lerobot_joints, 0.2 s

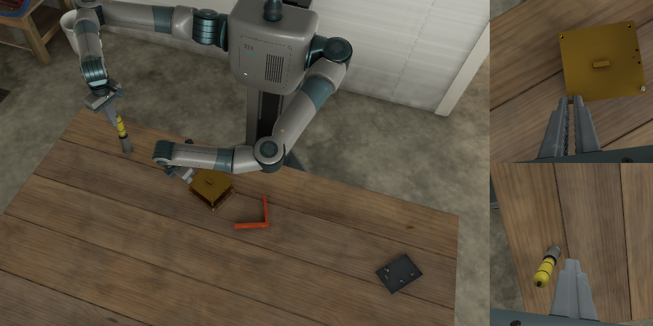R joints 111 82 -107 121 -86 92 -35, 444 -481 277, 0 1 -100, 95 -30 0, 0. L joints 75 -11 -89 69 88 -97 59, 499 -175 126, -26 10 -96, 36 93 0, 8. Torso joints 746. Base. Camera 1239 275 1468, -54 -16 -82, -32 95 2
{"right_j1.pos": 111.1, "right_j2.pos": 82.4, "right_j3.pos": -106.8, "right_j4.pos": 120.8, "right_j5.pos": -85.6, "right_j6.pos": 92.0, "right_j7.pos": -34.6, "right_grip.pos": 0, "left_j1.pos": 74.9, "left_j2.pos": -10.8, "left_j3.pos": -88.5, "left_j4.pos": 68.7, "left_j5.pos": 88.4, "left_j6.pos": -96.8, "left_j7.pos": 58.9, "left_grip.pos": 6, "t1.pos": 746.2, "forward.pos": 0.0, "left.pos": 0.0, "turn_left.pos": 0.0}

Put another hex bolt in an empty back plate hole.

{"right_j1.pos": 111.1, "right_j2.pos": 82.4, "right_j3.pos": -106.8, "right_j4.pos": 120.8, "right_j5.pos": -85.5, "right_j6.pos": 91.9, "right_j7.pos": -34.6, "right_grip.pos": 0, "left_j1.pos": 73.6, "left_j2.pos": -11.2, "left_j3.pos": -89.3, "left_j4.pos": 67.3, "left_j5.pos": 87.0, "left_j6.pos": -95.5, "left_j7.pos": 57.9, "left_grip.pos": 0, "t1.pos": 746.2, "forward.pos": 0.0, "left.pos": 0.0, "turn_left.pos": 0.0}
